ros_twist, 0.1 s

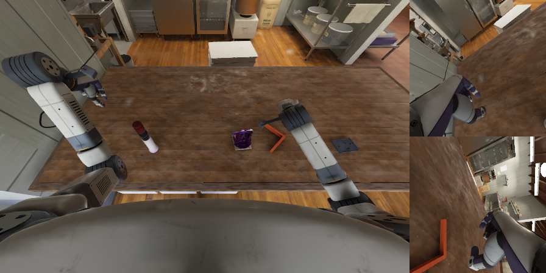R 537 -374 160, 15 -53 -84, 99 3 15, 28, tips 16 17 107, 16 76 108, 6 43 74, -10 40 66, -21 39 59. L 530 409 267, 0 0 -100, -99 -17 0, 12, tips 15 -27 124, 15 -66 126, 6 -43 74, -10 -40 66, -21 -39 60. Base. Head 0 58. Camera 119 0 656, 53 0 -85, 0 -100 0

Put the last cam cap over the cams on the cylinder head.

right_twist: {linear: {x: -0.037, y: -0.177, z: -0.047}, angular: {x: 0.69, y: 0.00, z: -0.13}}
right_gripper: {position: 0.028}
right_thumb: {thumb_x: 0.000, thumb_y: 0.000, thumb_z: 0.000}
right_index: {index_x: 0.000, index_y: 0.000, index_z: 0.000}
right_middle: {middle_x: 0.000, middle_y: 0.000, middle_z: 0.000}
right_ring: {ring_x: 0.000, ring_y: 0.000, ring_z: 0.000}
right_little: {little_x: 0.000, little_y: 0.000, little_z: 0.000}
left_twist: {linear: {x: 0.000, y: 0.000, z: 0.000}, angular: {x: 0.00, y: 0.00, z: 0.00}}
left_gripper: {position: 0.012}
left_thumb: {thumb_x: 0.000, thumb_y: 0.000, thumb_z: 0.000}
left_index: {index_x: 0.000, index_y: 0.000, index_z: 0.000}
left_middle: {middle_x: 0.000, middle_y: 0.000, middle_z: 0.000}
left_ring: {ring_x: 0.000, ring_y: 0.000, ring_z: 0.000}
left_little: {little_x: 0.000, little_y: 0.000, little_z: 0.000}
cmd_vel: {linear: {x: 0.000, y: 0.000}, angular: {z: 0.00}}
head: {pan: 0.00, tilt: 0.00}
